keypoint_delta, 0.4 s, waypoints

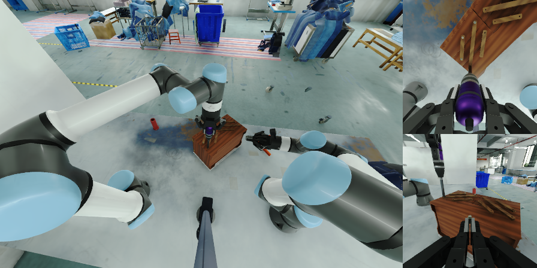R 276 622 438, -94 15 32, 32 0 95, 2. L 38 498 400, -1 100 -1, 99 1 -14, 36. Camera 856, 0 80 60, 100 0 0

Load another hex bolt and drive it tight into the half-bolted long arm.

R500500500501500504498500496 L500497500490499501510499499
